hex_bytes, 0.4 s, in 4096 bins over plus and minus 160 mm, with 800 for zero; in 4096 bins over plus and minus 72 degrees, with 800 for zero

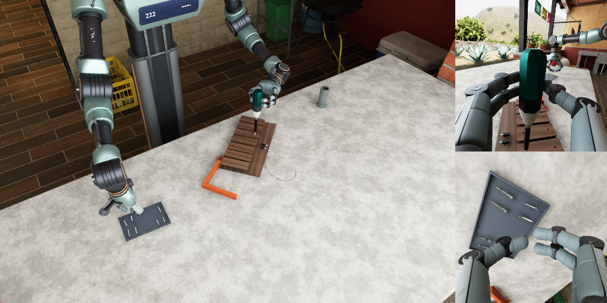R -312 916 663, -1 98 22, -86 -12 50, 6, tips 0 -12 130, 12 11 131, -12 11 131. L 112 780 1055, -46 -6 -89, -89 -1 46, 27, tips 0 23 145, 12 -20 146, -12 -21 146. Base. Camera 964, 0 70 71, 100 0 0

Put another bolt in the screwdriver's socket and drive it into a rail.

800800800800800800F3C80080080080080080080080080077E7F27F4800800800E78800800800800800800800800800800800800
